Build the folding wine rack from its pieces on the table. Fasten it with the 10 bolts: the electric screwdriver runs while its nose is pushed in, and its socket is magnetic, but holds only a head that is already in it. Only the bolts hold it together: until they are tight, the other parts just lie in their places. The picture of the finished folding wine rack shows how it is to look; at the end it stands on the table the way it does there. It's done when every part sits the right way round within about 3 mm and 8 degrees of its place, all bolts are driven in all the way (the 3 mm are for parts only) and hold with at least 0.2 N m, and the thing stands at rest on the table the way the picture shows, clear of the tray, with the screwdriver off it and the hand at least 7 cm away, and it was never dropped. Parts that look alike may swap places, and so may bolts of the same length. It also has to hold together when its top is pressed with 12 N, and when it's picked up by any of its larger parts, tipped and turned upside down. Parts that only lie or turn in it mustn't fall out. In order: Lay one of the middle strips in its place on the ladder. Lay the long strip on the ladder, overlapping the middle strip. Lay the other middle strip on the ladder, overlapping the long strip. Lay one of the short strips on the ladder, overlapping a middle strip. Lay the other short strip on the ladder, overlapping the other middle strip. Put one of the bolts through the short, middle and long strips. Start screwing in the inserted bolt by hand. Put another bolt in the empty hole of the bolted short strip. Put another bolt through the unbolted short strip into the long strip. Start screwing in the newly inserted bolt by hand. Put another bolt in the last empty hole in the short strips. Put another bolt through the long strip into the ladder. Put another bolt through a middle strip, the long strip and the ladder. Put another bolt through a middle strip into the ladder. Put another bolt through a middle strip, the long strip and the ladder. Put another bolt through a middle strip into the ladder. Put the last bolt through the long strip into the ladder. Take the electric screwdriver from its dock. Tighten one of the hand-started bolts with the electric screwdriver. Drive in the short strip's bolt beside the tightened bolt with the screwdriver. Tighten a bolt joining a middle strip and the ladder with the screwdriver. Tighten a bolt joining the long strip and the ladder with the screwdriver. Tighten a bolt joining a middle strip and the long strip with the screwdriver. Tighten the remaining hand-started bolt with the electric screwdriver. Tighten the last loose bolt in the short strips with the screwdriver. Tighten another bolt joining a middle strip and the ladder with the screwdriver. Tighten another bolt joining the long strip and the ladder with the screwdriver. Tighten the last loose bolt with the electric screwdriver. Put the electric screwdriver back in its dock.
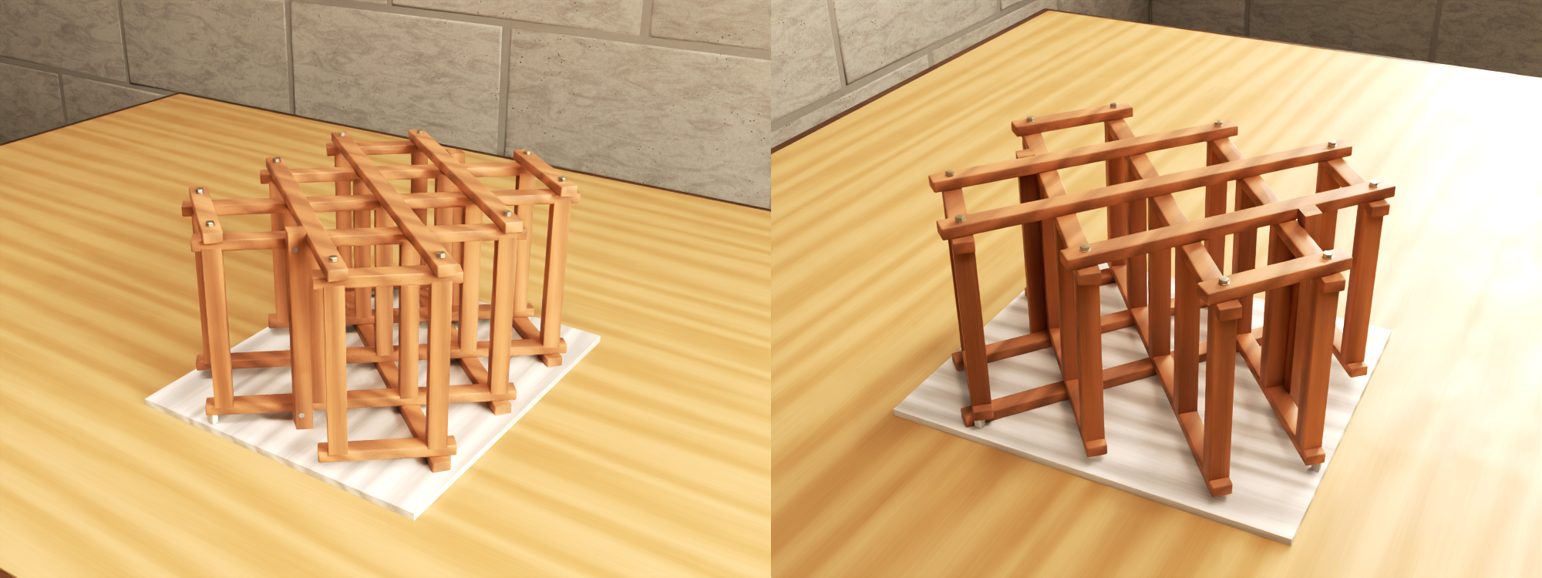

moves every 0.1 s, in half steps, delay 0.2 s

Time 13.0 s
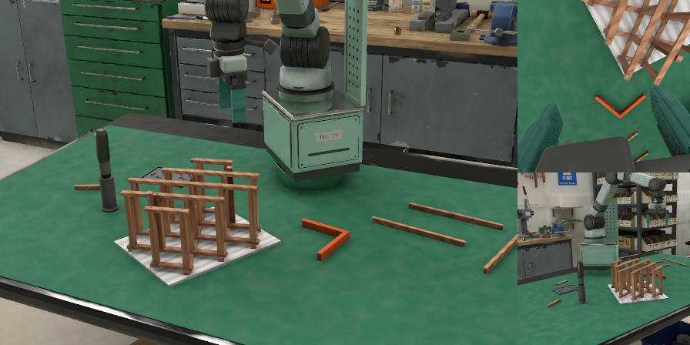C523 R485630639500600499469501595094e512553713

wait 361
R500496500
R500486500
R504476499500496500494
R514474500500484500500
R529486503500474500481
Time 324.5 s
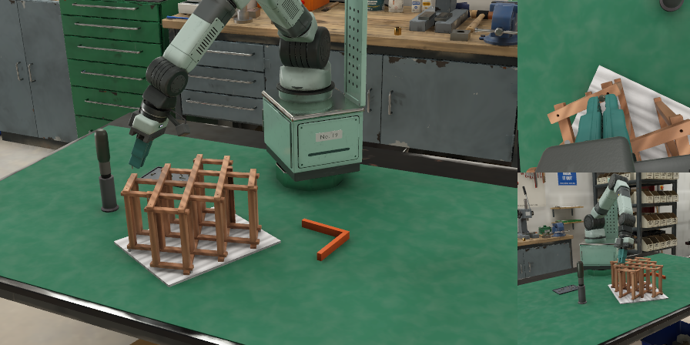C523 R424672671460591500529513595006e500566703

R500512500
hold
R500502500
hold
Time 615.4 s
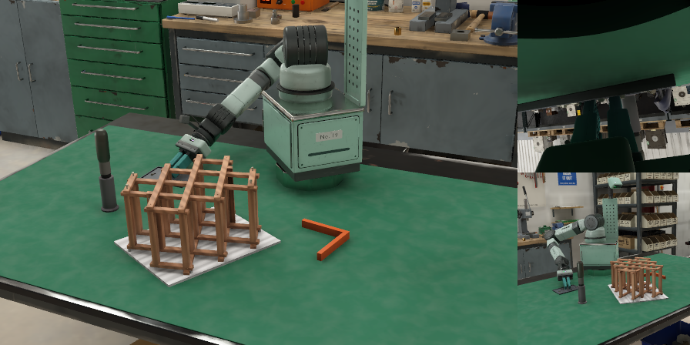C523 R430717763436550442568501426013e519656851

hold
hold
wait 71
R500490500
R500478500502498498500
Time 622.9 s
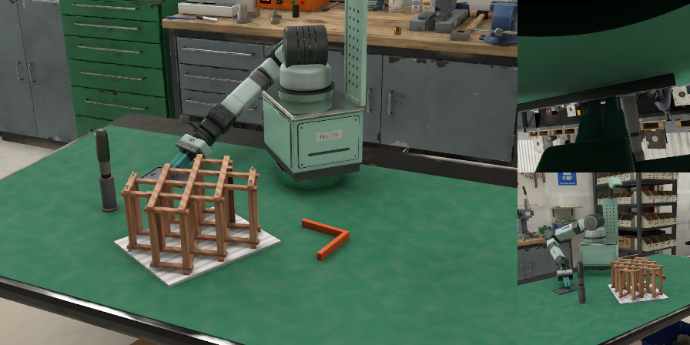C523 R430717763436550442568501426006e519656851

R501470494507490495500
R504468485512482490500
R505468473516476487500
R508468462520472486500
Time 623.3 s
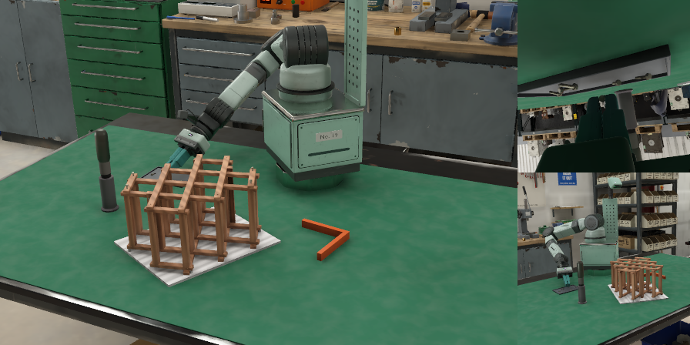C523 R431712762442555440572501431006e511644853

R509470456522470486500
R508472454522470488500
R510472452522470488500
R512472451522470488500
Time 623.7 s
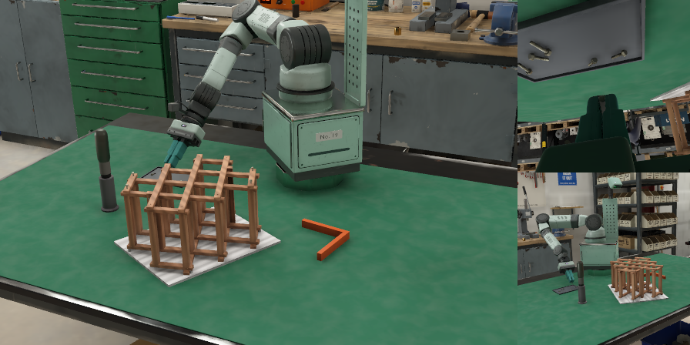C523 R432706754458568440584503445006e493624849

R514474451525470490500
R514474453525470492500
R516474453525470494500
R515474457525470494500
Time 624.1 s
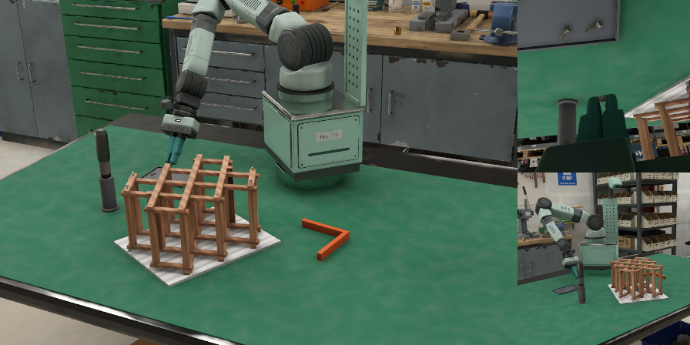C523 R435701744476580445594504465006e473596830

R517474457526470496500
R517474457526470498500
R521474456526470500500
R521472456526470500500
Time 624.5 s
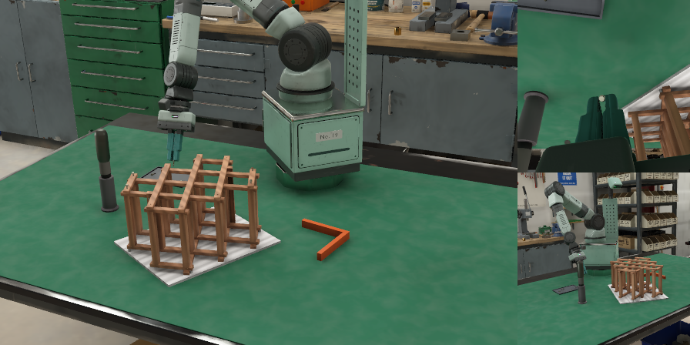C523 R438695735489590457599505487006e463573797

R521472456527470502500
R521472458525470504500
R521472458525470506500
R523472457525470506500
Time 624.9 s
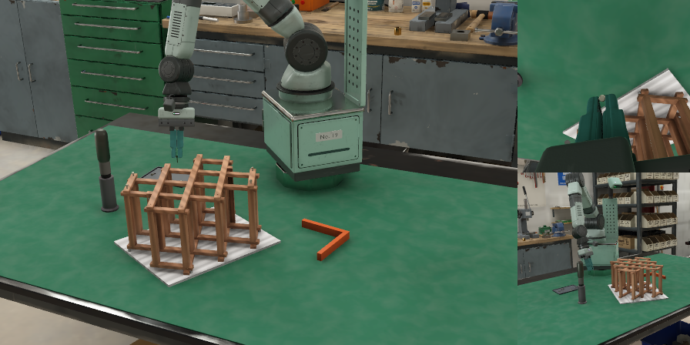C523 R443688725496597475599507512006e472556755

R523472457524470508500
R523472459524470510500
R523472459524470512500
R524470461522470512500
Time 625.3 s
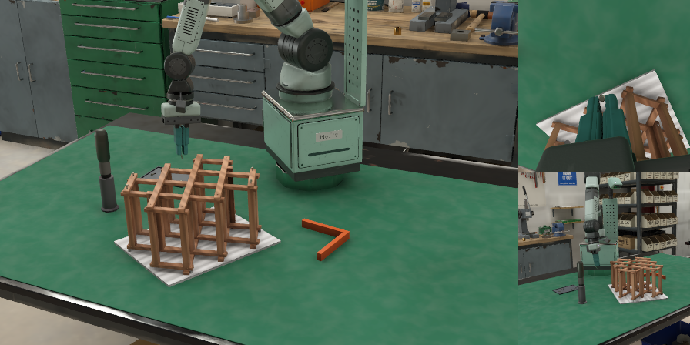C523 R447682716494599491594509534006e486552734

R526468461522468512500
R526470463521470515500
R528470463521470517500
R529472467519470517500
